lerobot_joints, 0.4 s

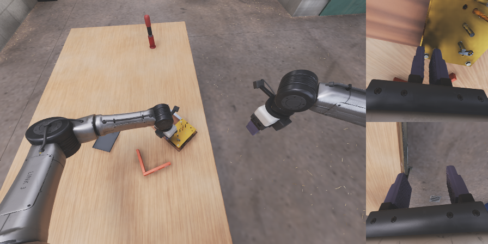R joints 103 55 -103 119 95 -84 -145, 450 -251 271, 0 0 -100, 46 -89 0, 60. L joints 70 27 -95 95 71 -78 -146, 496 90 58, 0 0 -100, -60 -80 0, 12. Torso joints 334. Base. Head 2 62. Camera 224 2 704, 47 2 -88, 3 -100 0
{"right_j1.pos": 102.5, "right_j2.pos": 55.2, "right_j3.pos": -103.4, "right_j4.pos": 119.0, "right_j5.pos": 94.9, "right_j6.pos": -83.9, "right_j7.pos": -144.7, "right_grip.pos": 64, "left_j1.pos": 69.9, "left_j2.pos": 27.4, "left_j3.pos": -95.1, "left_j4.pos": 95.2, "left_j5.pos": 70.8, "left_j6.pos": -77.7, "left_j7.pos": -146.3, "left_grip.pos": 13, "t1.pos": 333.6, "forward.pos": 0.0, "left.pos": 0.0, "turn_left.pos": 0.0, "pan.pos": 2.0, "tilt.pos": 62.1}

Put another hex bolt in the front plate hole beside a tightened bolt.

{"right_j1.pos": 102.5, "right_j2.pos": 55.2, "right_j3.pos": -103.4, "right_j4.pos": 119.0, "right_j5.pos": 94.9, "right_j6.pos": -83.9, "right_j7.pos": -144.6, "right_grip.pos": 64, "left_j1.pos": 72.5, "left_j2.pos": 28.2, "left_j3.pos": -93.5, "left_j4.pos": 98.0, "left_j5.pos": 73.1, "left_j6.pos": -80.6, "left_j7.pos": -145.3, "left_grip.pos": 34, "t1.pos": 333.6, "forward.pos": 0.0, "left.pos": 0.0, "turn_left.pos": 0.0, "pan.pos": 1.8, "tilt.pos": 62.0}
